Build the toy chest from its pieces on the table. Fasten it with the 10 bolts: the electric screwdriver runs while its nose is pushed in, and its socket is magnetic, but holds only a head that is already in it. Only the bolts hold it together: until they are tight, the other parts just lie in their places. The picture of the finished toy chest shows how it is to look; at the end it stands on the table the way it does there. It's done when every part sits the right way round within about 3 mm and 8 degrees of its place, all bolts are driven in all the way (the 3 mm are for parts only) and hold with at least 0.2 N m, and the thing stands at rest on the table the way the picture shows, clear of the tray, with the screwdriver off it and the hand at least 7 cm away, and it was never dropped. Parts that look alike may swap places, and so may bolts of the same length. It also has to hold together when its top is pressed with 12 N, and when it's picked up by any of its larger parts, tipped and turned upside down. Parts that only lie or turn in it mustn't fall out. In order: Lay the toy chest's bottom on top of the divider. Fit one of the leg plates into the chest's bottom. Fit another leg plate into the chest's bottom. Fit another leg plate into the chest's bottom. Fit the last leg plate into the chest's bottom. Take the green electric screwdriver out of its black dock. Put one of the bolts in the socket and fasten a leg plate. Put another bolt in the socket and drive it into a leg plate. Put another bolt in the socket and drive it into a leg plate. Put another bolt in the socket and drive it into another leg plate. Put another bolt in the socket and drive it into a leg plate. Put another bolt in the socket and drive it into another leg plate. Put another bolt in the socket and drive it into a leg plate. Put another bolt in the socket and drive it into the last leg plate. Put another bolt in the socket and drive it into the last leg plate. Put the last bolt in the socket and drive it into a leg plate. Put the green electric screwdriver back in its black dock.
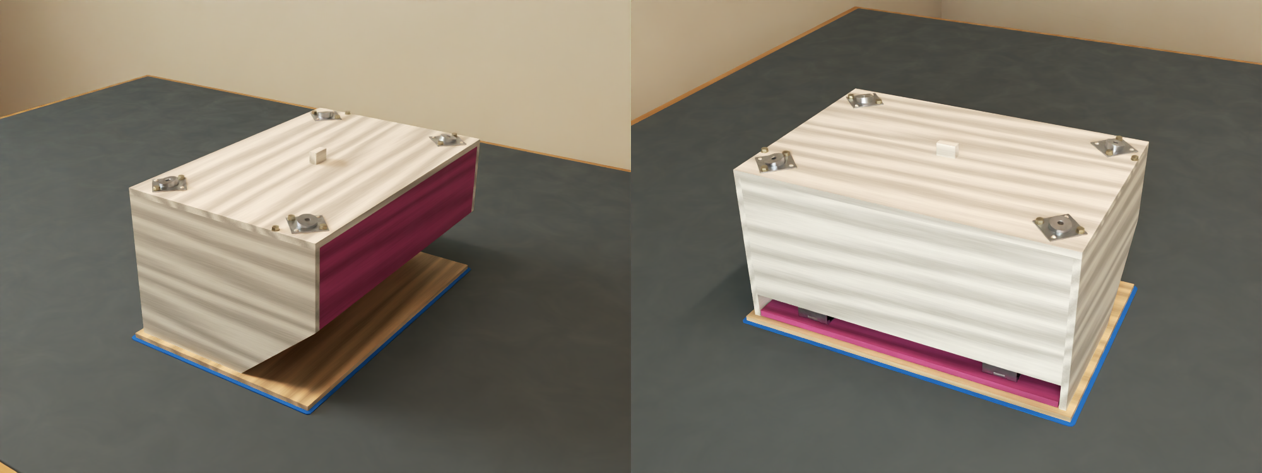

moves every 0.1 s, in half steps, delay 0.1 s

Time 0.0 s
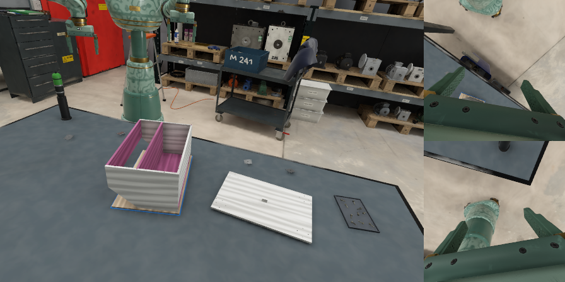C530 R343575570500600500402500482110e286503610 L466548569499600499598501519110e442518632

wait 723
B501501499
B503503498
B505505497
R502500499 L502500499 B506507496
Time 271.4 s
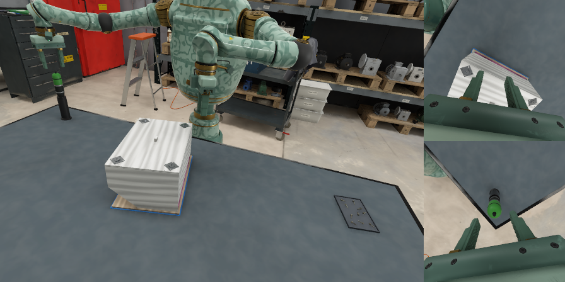C530 R331584522500600500432500427058e370538582 L499583437499600500523501403042e572531448

hold
hold
hold
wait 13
R502502501
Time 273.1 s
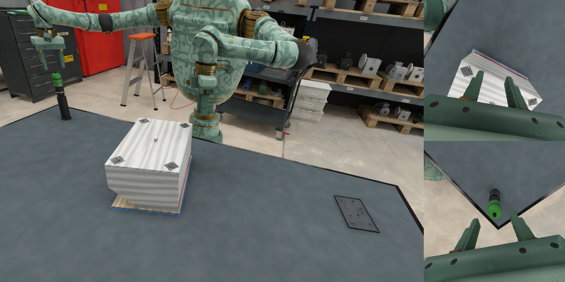C530 R331584522500600500430500428058e370538582 L499583437499600500523501403042e572531448

R502508501
R501518502
R500532500
R500544500
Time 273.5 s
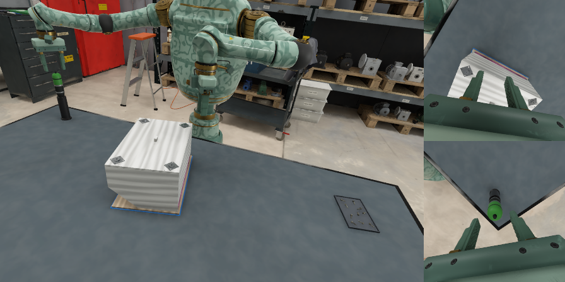C530 R331588522500600500430500428058e371540582 L499582437499600500523501403042e572531448

R500550500
R501554502
R501554502
R500548500
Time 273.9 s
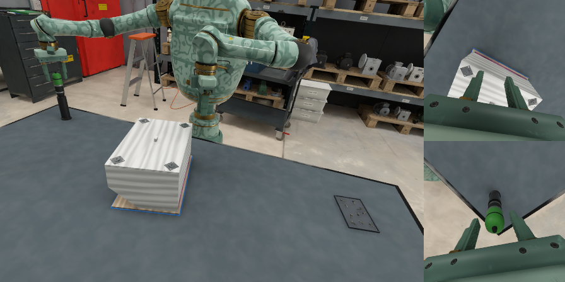C530 R331599522500600501430501428058e372545581 L499583437499600500523501403042e572531448

R502536499
R500522500
hold
R501500502
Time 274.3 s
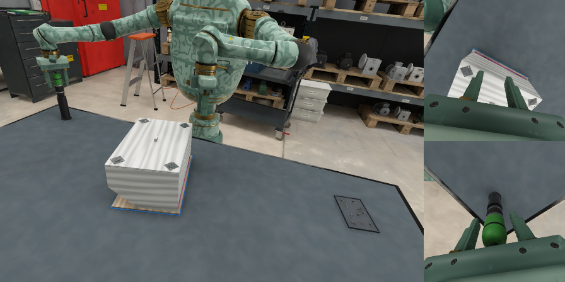C530 R331605522500600501430501428058e373547580 L499583437499600500523501403042e572531448

R502498499499500502460
R500498500500500500460
R501498502500500500460
R501500502500500500490
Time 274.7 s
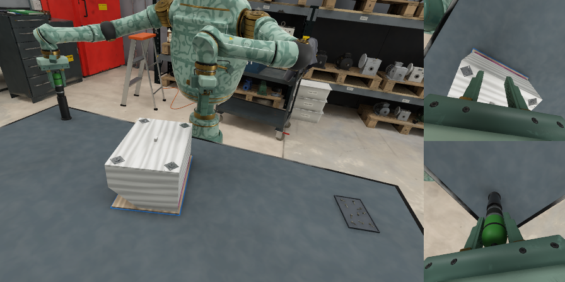C530 R331605521500600500430500428035e373547581 L499583437499600500523501403042e572531448

R501500502500500500490
R501500502500500500490
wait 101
R501498502
R501486502
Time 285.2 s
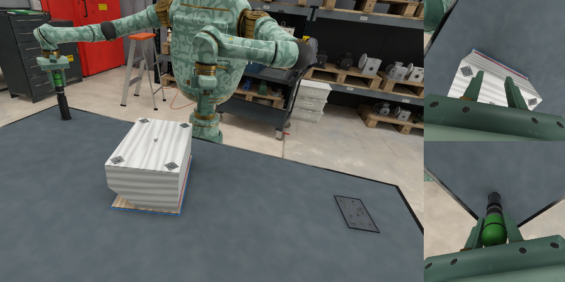C530 R331605522499600500430500428035e373547581 L499583437499600500523501403042e572531448

R501472502
R502462499
R502458499
R502450499
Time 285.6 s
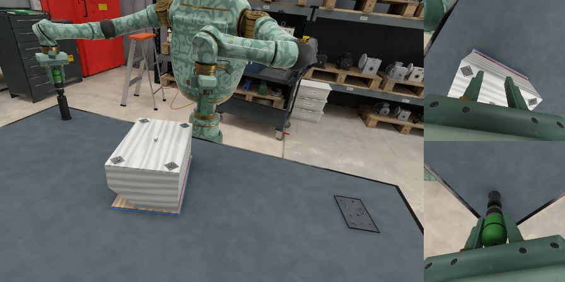C530 R331599522499600500430500428035e372544582 L499582437499600500523501403042e572531448

R502438499
R500430500
R500428500
R502430499
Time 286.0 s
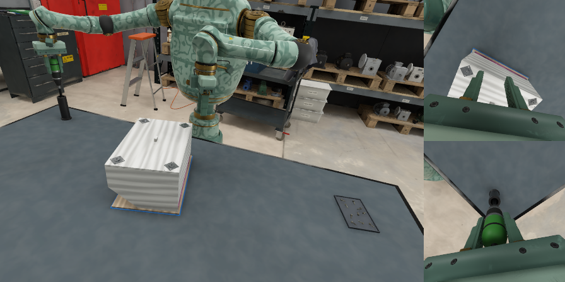C530 R331585522499600500430500428035e370539582 L499582437499600500523501403042e572531448

R502430499
R500432500
R500436500
R500452500
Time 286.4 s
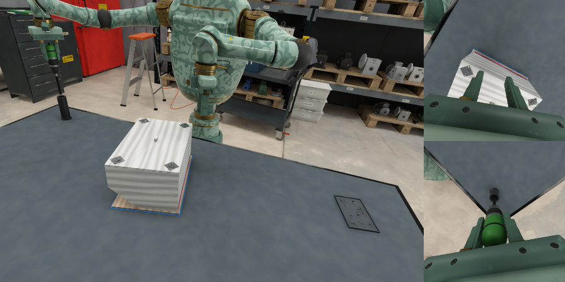C530 R331572521499600500430500428035e369533581 L499583437499600500523501403042e572531448

R500468500
R500482500
hold
hold
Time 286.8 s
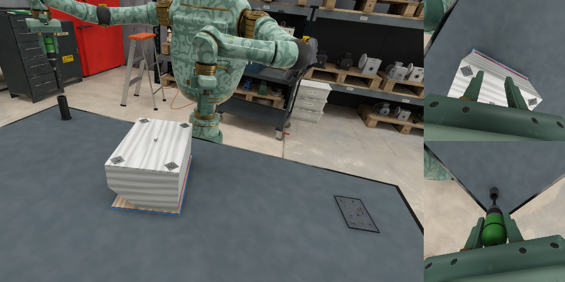C530 R331567521500600500430500428035e369531580 L499583437499600500523501403042e572531448

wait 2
B501502503
B503509513
B506519528
B509529542
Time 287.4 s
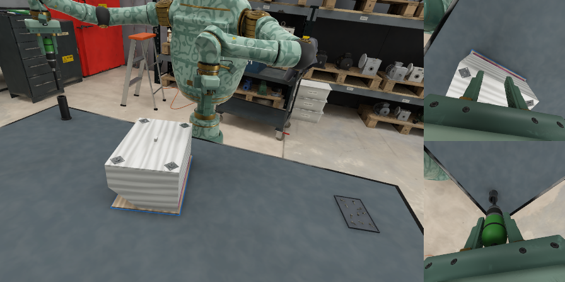C530 R334568512500600500433500426035e371531572 L506582435499600500526500404042e579531448

B511537554
B512544564
B513549571
B514551574
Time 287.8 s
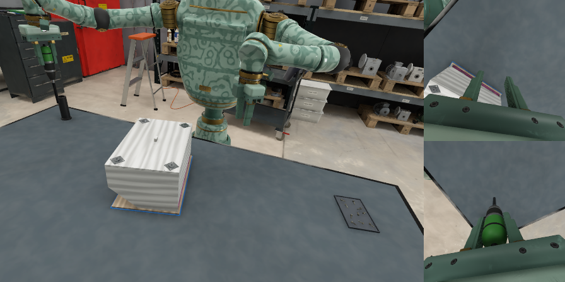C530 R360568468500600500448500415035e385531534 L543582423499600500543500410042e612531450

B514552574
B513550571
B513545565
B511538556
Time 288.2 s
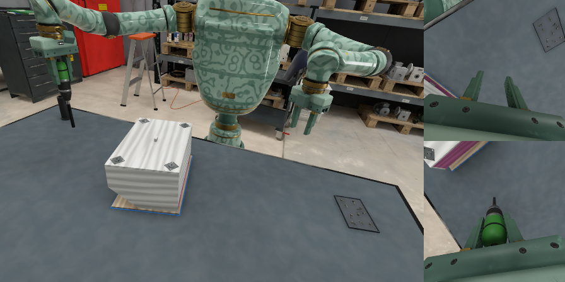C530 R400567425499600500467500406035e409531495 L588583419498600500561501421042e649531459

B509531544
B507521530
B504511515
hold
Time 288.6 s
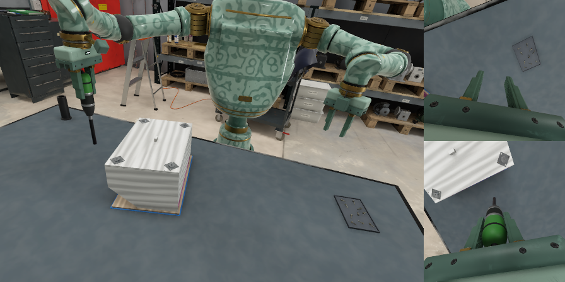C530 R420567408499600500476500403035e423531479 L608583420498600500569501427042e665531466

hold
hold
hold
hold
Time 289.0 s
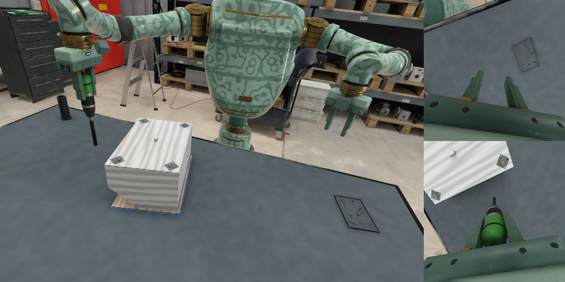C530 R420568408499600500476500403035e423531479 L608583420499600500568501427042e665531466

hold
hold
hold
hold
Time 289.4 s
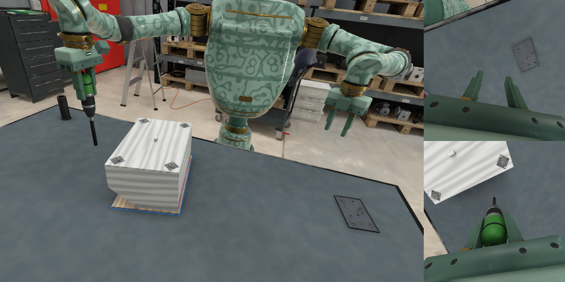C530 R419568408500600500476500403035e423531479 L608582420499600500568501427042e665531466

hold
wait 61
L502498501500500500503
L507498496500496500500
L517500488498492501490
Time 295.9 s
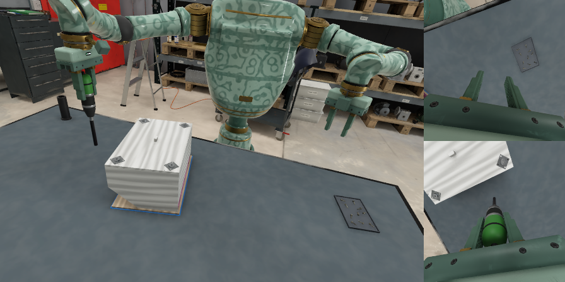C530 R420568408499600500476500403035e423531479 L608582420499600500569501427045e665531466

L530512476496484499500
L543526464494476500493
L550542458492468500500
L552556459492466500496
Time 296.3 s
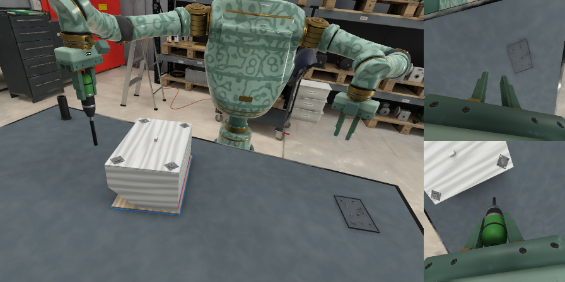C530 R420568408499600500476500403035e423531479 L615586414499600496578499437024e666533468

L551568461492464500500
L545574463490464501492
L538578467490462501500
L535582472490462503497
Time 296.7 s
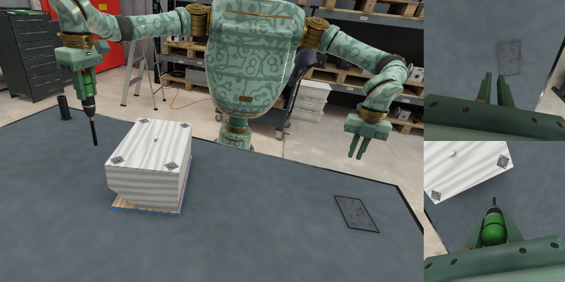C530 R420567408499600500476500403035e423531479 L626603404500600490593496464012e666540470

L530584476490464503500
L525586480489464504500
L520588483489464504500
L515590489491464505500
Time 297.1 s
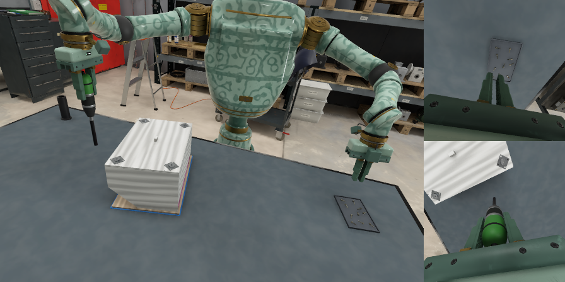C530 R420567408499600500476500403035e423531479 L632622399501599484599497490009e663548471

L510584493491468505500
L505574494490472503500
L501554498492480502500
L500536500495486504500
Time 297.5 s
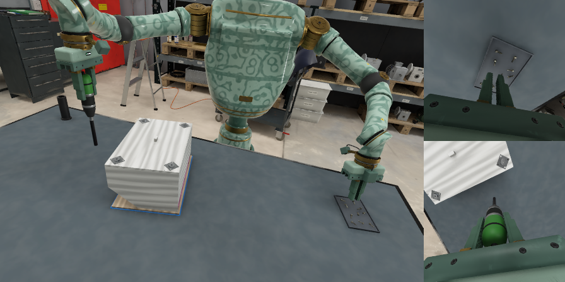C530 R420568408499600500476500403035e423531479 L633636398502598480600499509009e658555471

L500518500496492501500
hold
hold
hold
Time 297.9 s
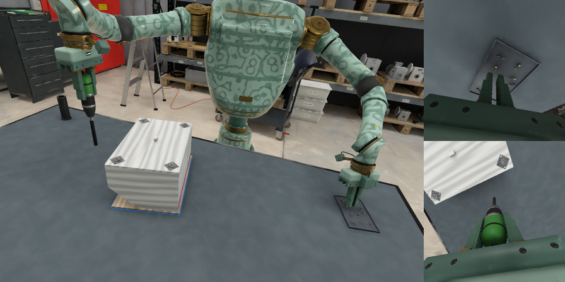C530 R420568408499600500476500403035e423531479 L633640398503598478599500513009e657557471

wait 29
L501500502
hold
L499506504
L497512505
L499514502
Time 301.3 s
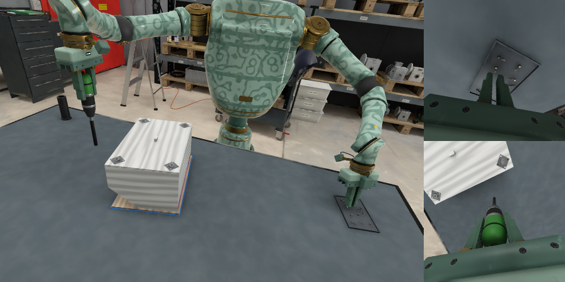C530 R420568408499600500476500403035e423531479 L633641398503598478599500513009e657557471

L501512502
L501512502
L499510502
hold
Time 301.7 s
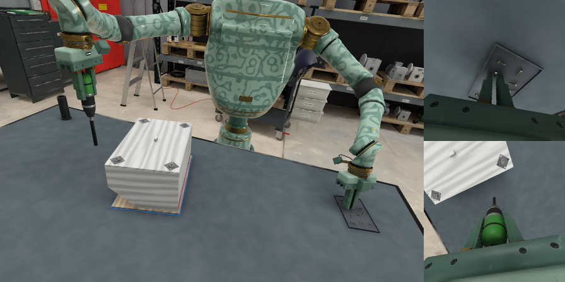C530 R420568408499600500476500403035e423531479 L633644398503598478599500513009e656559471

hold
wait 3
L500500500501500502491
hold
hold
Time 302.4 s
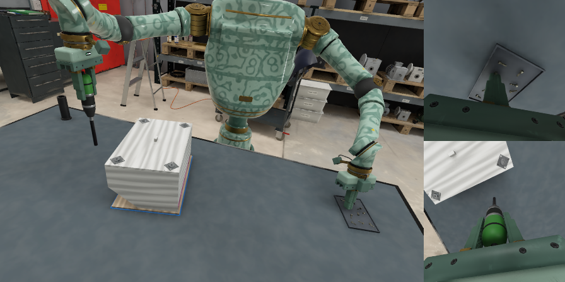C530 R419568408500600500476500403035e423531479 L633644398502598479599501513000e656559471

hold
hold
hold
hold
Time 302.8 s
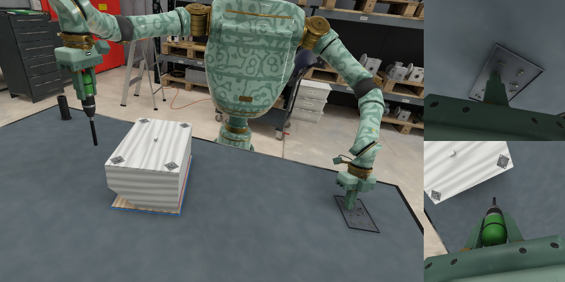C530 R420568408499600500476500403035e423531479 L633644398502598479599501513000e656559471

hold
hold
hold
hold
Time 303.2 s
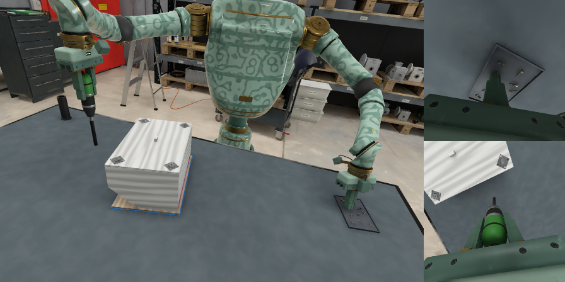C530 R420568408499600500476500403035e423531479 L633644398502598478599501513000e656559471

hold
hold
hold
hold
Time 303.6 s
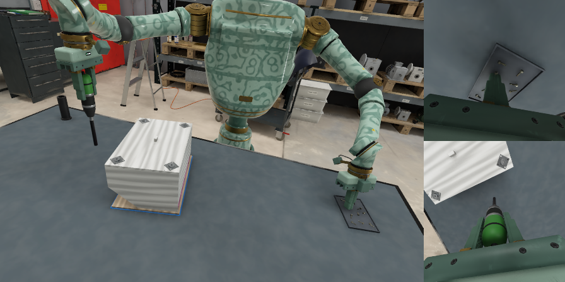C530 R420568408499600500476500403035e423531479 L633644398502598478599501513000e656559471

hold
hold
hold
hold
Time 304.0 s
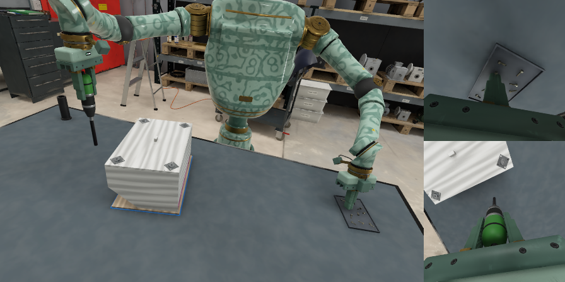C530 R420568408499600500476500403035e423531479 L633644398502598478599501513000e656559471

hold
hold
hold
hold
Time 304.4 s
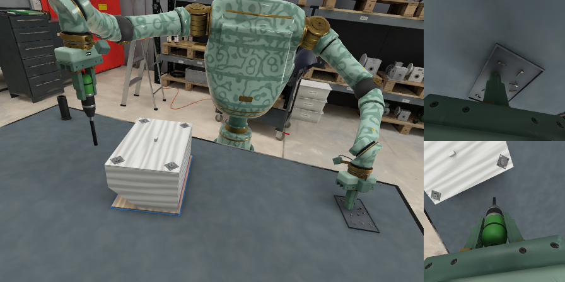C530 R420568408499600500476500403035e423531479 L633644398502598478599501513000e656559471

hold
hold
hold
hold
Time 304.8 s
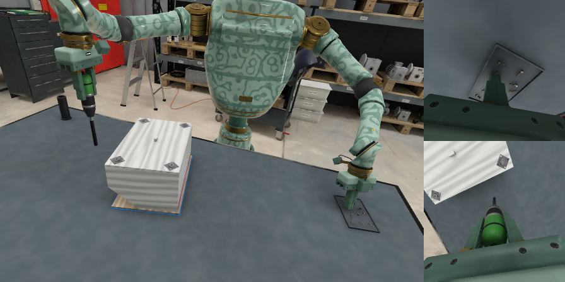C530 R420568408499600500476500403035e423531479 L633644398502598478599501513000e656559471

hold
L501500502500500500514
L501500502500500500510
hold
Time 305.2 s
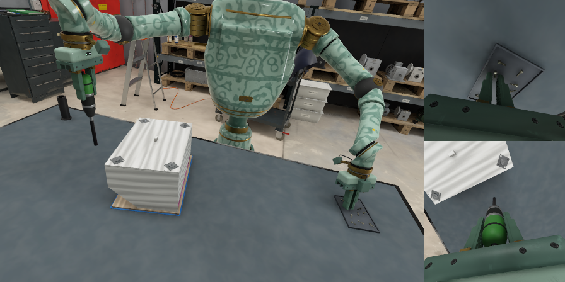C530 R420568408499600500476500403035e423531479 L633644398502598479599501513010e656559471

hold
hold
hold
hold
L500492500
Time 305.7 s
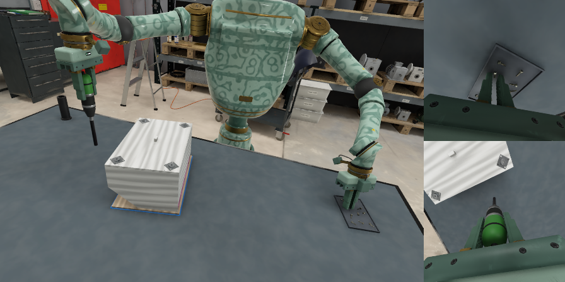C530 R420568408499600500476500403035e423531479 L633644398502598479599501513010e656559471

L500484500500500500503
L502478499500502500503
L502480501500502500496
hold
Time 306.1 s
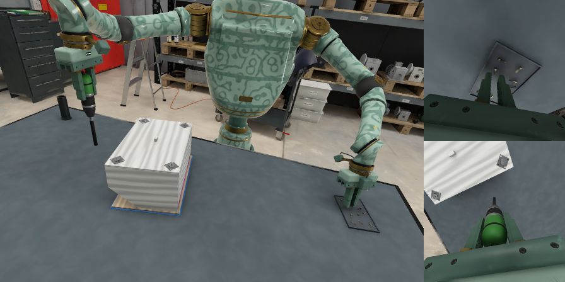C530 R420568408499600500476500403035e423531479 L633640398502598479599501513008e658557471

hold
hold
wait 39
L500498500500494500500
L500498500500486500500
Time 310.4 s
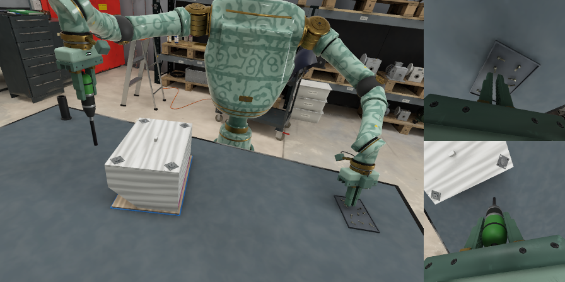C530 R420568408499600500476500403035e423531479 L633640398502598479599501513008e658557471

L500498500500480500500
L501498502498478501500
L501498502498484501500
hold
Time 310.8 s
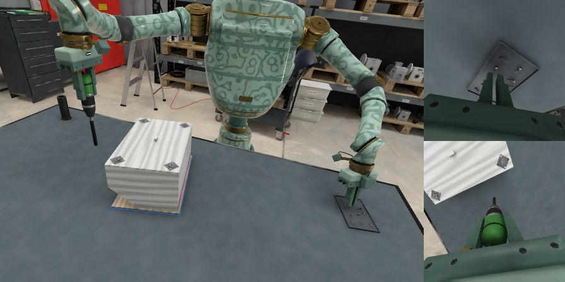C530 R420568408499600500476500403035e423531479 L633640398505598478596501527008e657557471

hold
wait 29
L501504502
L501510502
L501514502
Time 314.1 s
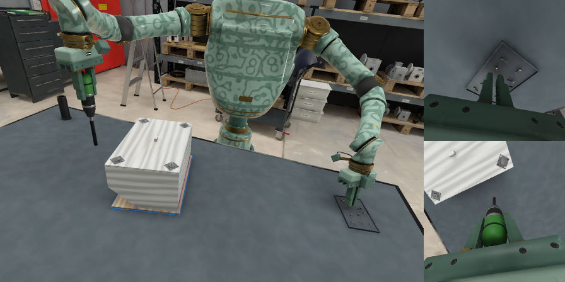C530 R420568408499600500476500403035e423531479 L633641398505598479596501528008e657558471

L501514502
L498512501
L498510501
hold
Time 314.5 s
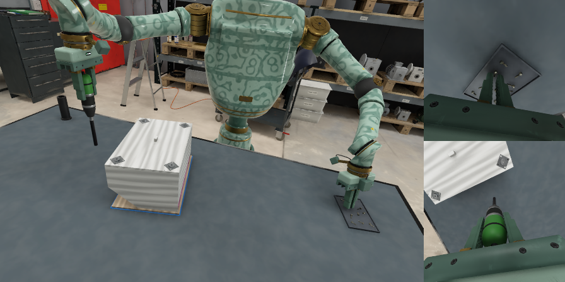C530 R420568408499600500476500403035e423531479 L633644398505598479596501528008e655559471

hold
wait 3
L502502501500500500492
hold
hold
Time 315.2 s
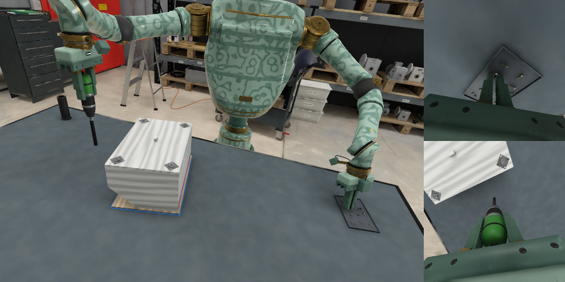C530 R419568409500600500476500403035e423531479 L633644398505598479596501528001e655559471

L500502500
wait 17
L500498500
L500490500
L500476500501498502500
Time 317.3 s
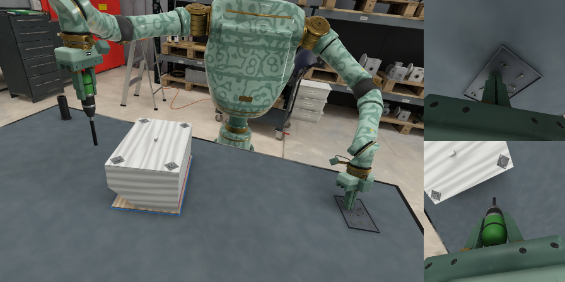C530 R420568408499600500476500403035e423531479 L633643398505598479596501528002e656559471

L496462501500494508500
L486450502500490515500e521474502
L471438502503484522500
L455434503504480528500
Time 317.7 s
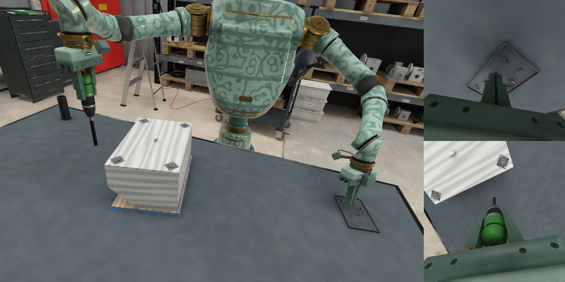C530 R420567408499600500476500403035e423531479 L630633398497598479593510535002e660554472

L439440506507478531500
L429446507507478531500
L423454507507478531500
L421460508509478531500
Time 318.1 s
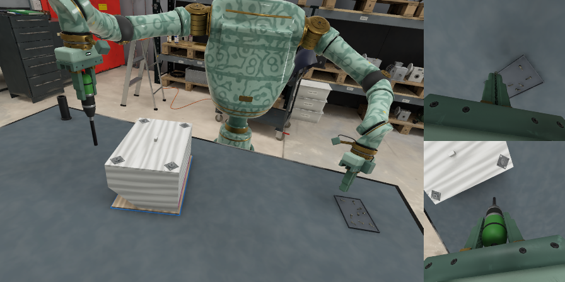C530 R420568408499600500476500403035e423531479 L616621399479596482582528550002e661551472

L416466507511480530500
L414468507511480530500
L414472507513480529500
L414474507513480529500
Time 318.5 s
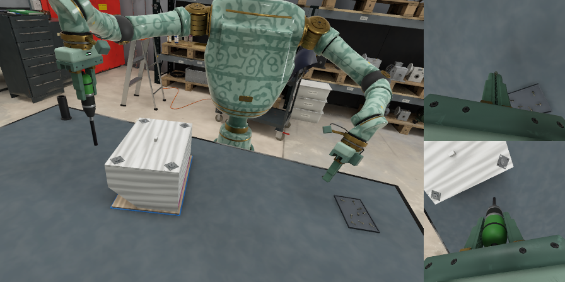C530 R420568408499600500476500403035e423531479 L601615401463592485568538563002e658553469

L414476507515480529500
L415478509516482526500
L413480510517482528500
L412482508517482528500
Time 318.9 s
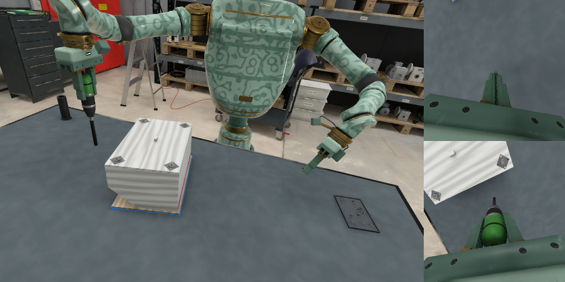C530 R420568408499600500476500403035e423531479 L582611402447584489550541576002e653556466

L414484507519482528500
L414484507519484528500
L414484507519484528500
L413484510521486527500
